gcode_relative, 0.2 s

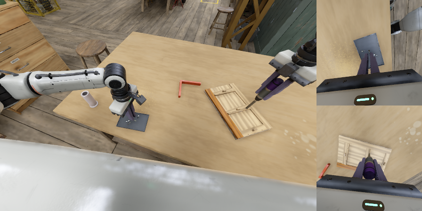R 517 -404 150, 0 -1 -100, -87 -50 1, 29. L 379 174 42, 0 0 -100, -98 22 0, 8. Base. Camera 138 11 539, 54 8 -84, 14 -99 0

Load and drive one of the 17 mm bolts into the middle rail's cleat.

T1 G91 G1 X-1.5 Y0.3 Z0.8 A0.0 B0.0 C0.0 S0.0
T2 G91 G1 X0.0 Y0.0 Z0.0 A0.0 B0.0 C0.0 S8.3
